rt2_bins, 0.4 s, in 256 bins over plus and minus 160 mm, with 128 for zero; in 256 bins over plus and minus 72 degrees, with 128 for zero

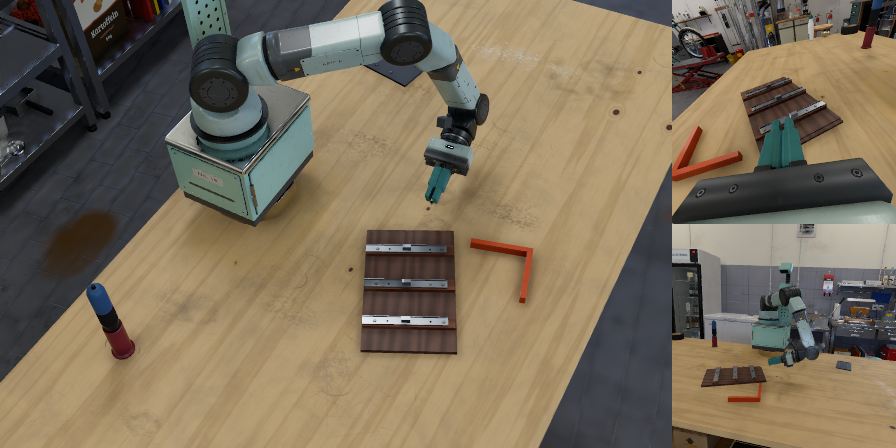R 405 106 92, 9 -94 -32, -100 -9 0, 5. Camera 917 -1001 1465, -37 53 -77, 86 51 -6

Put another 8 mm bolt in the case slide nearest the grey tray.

0 148 80 110 113 127 157 247
